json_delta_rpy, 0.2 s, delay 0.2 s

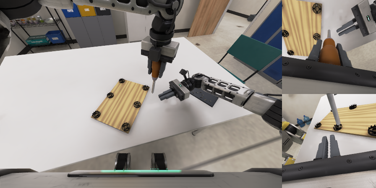R 401 -107 67, -32 91 -24, 94 29 -15, 7. L 422 -60 209, -1 0 -100, -48 -88 0, 37. Base. Head 0 52. Camera 115 0 459, 62 0 -79, 0 -100 0

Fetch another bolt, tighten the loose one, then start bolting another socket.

{"right": {"position": {"x": 6.5, "y": -24.4, "z": 7.8}, "rotation": {"roll": -13.7, "pitch": 15.5, "yaw": -11.9}, "grip": 0.08}, "left": {"position": {"x": 26.7, "y": 12.1, "z": -19.1}, "rotation": {"roll": 0.0, "pitch": -0.2, "yaw": 1.8}, "grip": 0.24}}
